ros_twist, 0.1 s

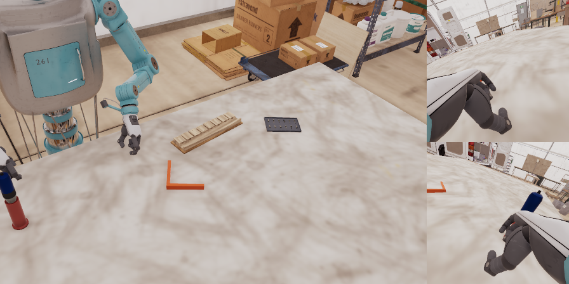R 445 -259 111, 0 41 -91, 100 0 0, 32, tips 16 15 110, 16 81 112, 6 43 77. L 473 103 50, 14 -40 -91, -99 -10 -12, 30, tips 16 -16 107, 16 -78 107, 7 -44 74. Base. Camera 1550 -344 1060, -60 48 -64, 58 81 6

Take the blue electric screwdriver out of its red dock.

right_twist: {linear: {x: 0.000, y: 0.000, z: 0.000}, angular: {x: 0.00, y: 0.00, z: 0.00}}
right_gripper: {position: 0.073}
right_thumb: {thumb_x: -0.038, thumb_y: -0.088, thumb_z: 0.021}
right_index: {index_x: 0.008, index_y: 0.062, index_z: 0.014}
right_middle: {middle_x: -0.010, middle_y: 0.277, middle_z: 0.179}
left_twist: {linear: {x: 0.000, y: 0.000, z: 0.000}, angular: {x: 0.00, y: 0.00, z: 0.00}}
left_gripper: {position: 0.030}
left_thumb: {thumb_x: 0.000, thumb_y: 0.000, thumb_z: 0.000}
left_index: {index_x: 0.000, index_y: 0.000, index_z: 0.000}
left_middle: {middle_x: 0.000, middle_y: 0.000, middle_z: 0.000}
cmd_vel: {linear: {x: 0.000, y: 0.000}, angular: {z: 0.00}}
